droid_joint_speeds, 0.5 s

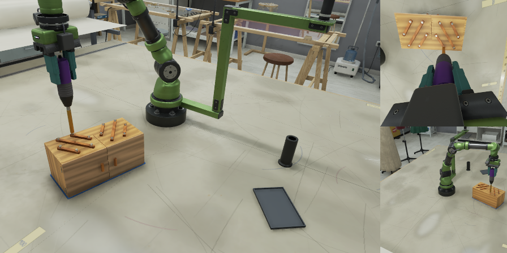R joints 39 24 51 74 -53 109 -113, 433 -27 1061, 1 2 -100, 100 -4 0, 37. Camera 879 607 1348, -75 -42 -51, -52 85 6

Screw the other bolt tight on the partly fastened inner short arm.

[-0.02, 0.00, -0.02, -0.01, 0.01, 0.00, 0.69, 0.71]
